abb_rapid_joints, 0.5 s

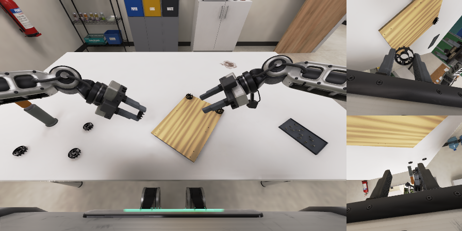R joints 83 63 -94 110 -50 48 118, 407 -115 147, -1 80 -61, -100 1 3, 56. L joints 93 66 -108 117 -51 43 42, 374 121 128, -1 -76 -65, 27 -62 73, 37. Torso joints 342. Base. Head 0 52. Camera 115 0 448, 62 0 -79, 0 -100 0
T_ROB_R: MoveAbsJ [83.4,62.9,-94.0,110.1,-49.8,48.4,117.8], vmax, fine, tool0;
T_ROB_R: g_MoveTo 55.5;
T_ROB_L: MoveAbsJ [92.9,65.9,-108.2,117.2,-51.0,42.7,42.1], vmax, fine, tool0;
T_ROB_L: g_MoveTo 37.2;
Set_torso [341.8];
Set_base [0.0,0.0,0.0];
Set_head [-0.1,52.0];

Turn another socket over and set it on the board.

T_ROB_R: MoveAbsJ [65.2,59.9,-85.9,103.8,-14.5,44.4,117.9], vmax, fine, tool0;
T_ROB_R: g_MoveTo 62.5;
T_ROB_L: MoveAbsJ [66.8,53.4,-89.8,106.3,-10.8,35.0,30.0], vmax, fine, tool0;
T_ROB_L: g_MoveTo 27.3;
Set_base [-0.2,0.0,0.0];
Set_head [0.0,51.9];
